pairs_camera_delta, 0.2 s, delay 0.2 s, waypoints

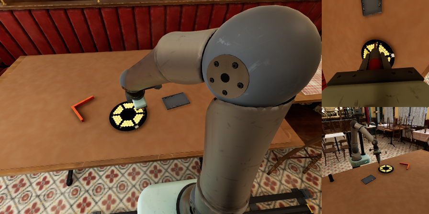R -98 -20 674, -3 29 96, 35 90 -26, 30. Base. Camera 652, 0 -64 -77

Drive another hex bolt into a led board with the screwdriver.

position x=+1 y=-11 z=-2 rotation rx=-0.3 ry=+6.2 rz=-0.8 grip=-30 | base forward=+0 left=-1 turn_left=+0.0
